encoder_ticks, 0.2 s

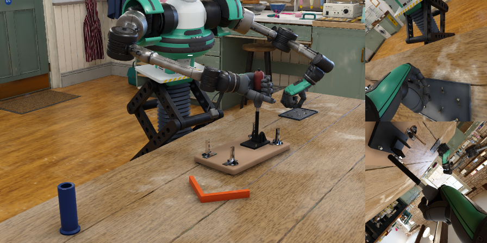R joints 89 50 -96 76 -6 39 -14, 671 -130 201, 86 50 -11, -51 83 -23, 0, tips 35 62 103, 20 36 70, 5 35 70, -9 30 67, -21 29 66. L joints 55 54 -57 87 101 -98 -104, 414 261 23, -4 5 -100, 68 73 1, 0, tips 18 -41 105, 19 -54 107, 6 -44 67, -10 -42 60, -21 -40 54. Torso joints 227. Base. Camera 1634 -1264 594, -75 59 -31, 62 78 -1
3056,2613,956,2908,1982,2495,1883,0,35,62,103,20,36,70,5,35,70,-9,30,67,-21,29,66,2670,2658,1399,3035,3194,935,866,0,18,-41,105,19,-54,107,6,-44,67,-10,-42,60,-21,-40,54,227,0,0,2048

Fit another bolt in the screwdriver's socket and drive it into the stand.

3060,2614,953,2909,1980,2495,1889,0,34,65,102,21,44,57,5,42,55,-10,40,50,-21,39,47,2674,2660,1402,3041,3196,933,886,0,18,-43,104,19,-52,106,6,-44,67,-10,-42,60,-21,-41,54,227,0,0,2048
